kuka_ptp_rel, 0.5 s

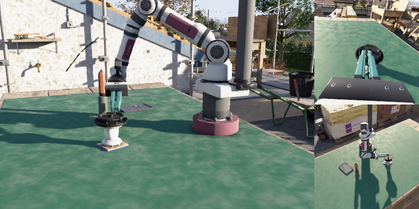R joints 34 52 107 39 93 -7, 382 4 120, 27 90 -33, 96 -29 -1, 6. Camera 615 1044 391, -33 -91 -24, -94 34 -1

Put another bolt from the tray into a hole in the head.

PTP_REL {A1 -0.01, A2 0.50, A3 -0.16, A4 0.15, A5 -0.18, A6 -0.24}
GRIP(0.2)
